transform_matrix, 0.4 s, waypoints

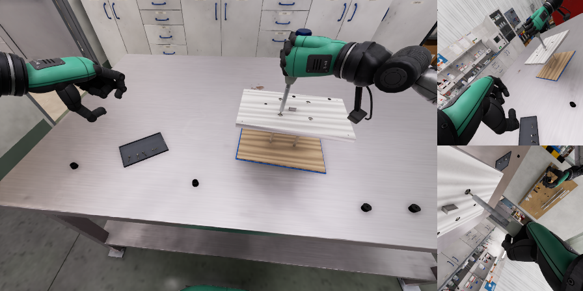R 634 -104 296, 98 16 -10, -18 97 -14, 0, tips 35 64 102, 20 39 67, 5 37 67, -10 33 61, -22 32 59. L 456 268 252, 28 -20 -94, -77 54 -34, 18, tips 17 -24 106, 17 -70 108, 6 -44 74, -10 -40 66, -21 -39 60. Base. Head 6 39. Camera 159 9 489, 65 9 -75, 11 -99 -2
right matrix: -0.075 -0.178 0.981 0.634 -0.158 0.974 0.164 -0.104 -0.985 -0.143 -0.101 0.296; gripper: 0.000; thumb: 0.035 0.064 0.102; index: 0.020 0.039 0.067; middle: 0.005 0.037 0.067; ring: -0.010 0.033 0.061; little: -0.022 0.032 0.059
left matrix: -0.576 -0.768 0.280 0.456 -0.817 0.541 -0.196 0.268 -0.001 -0.342 -0.940 0.252; gripper: 0.018; thumb: 0.017 -0.024 0.106; index: 0.017 -0.070 0.108; middle: 0.006 -0.044 0.074; ring: -0.010 -0.040 0.066; little: -0.021 -0.039 0.060
base: 0.000 0.000 0.000
head: 0.109 0.678

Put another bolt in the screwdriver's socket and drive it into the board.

right matrix: -0.080 -0.179 0.981 0.634 -0.158 0.974 0.164 -0.104 -0.984 -0.142 -0.106 0.294; thumb: 0.034 0.065 0.102; index: 0.020 0.044 0.056; middle: 0.005 0.044 0.060; ring: -0.011 0.045 0.057; little: -0.023 0.041 0.047
left matrix: -0.576 -0.768 0.280 0.455 -0.817 0.541 -0.196 0.268 -0.001 -0.342 -0.940 0.252; thumb: 0.016 -0.024 0.106; index: 0.017 -0.070 0.107; ring: -0.010 -0.040 0.065
head: 0.111 0.678
